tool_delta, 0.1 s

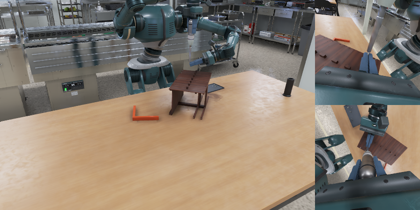R 180 226 1324, 1 100 1, 43 0 -90, 34. L 193 409 1324, -94 35 4, 4 0 100, 2. Base. Camera 621, 0 45 89, 100 0 0

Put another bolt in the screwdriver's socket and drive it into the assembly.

R500500500500500500466 L501500500500500500499 B500500500
